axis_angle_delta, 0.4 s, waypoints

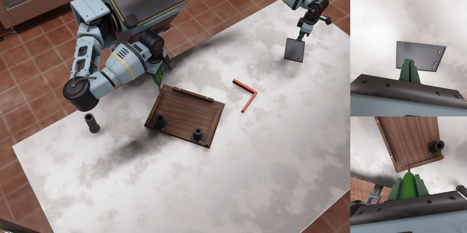R 342 -133 947, 5 7 -100, 49 -87 -3, 33. L 481 647 815, -2 -3 -100, 51 -86 2, 2. Base. Camera 986 -524 1961, -39 29 -88, 59 81 1

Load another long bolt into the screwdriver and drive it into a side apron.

right position: -0.1 -0.2 -0.4; rotation: -0.27 0.96 0.12 1.0; gripper: 0.0
left position: 0.2 2.2 -2.0; rotation: 0.58 -0.02 0.81 3.1; gripper: 0.0
base: 0.0 0.0 0.0
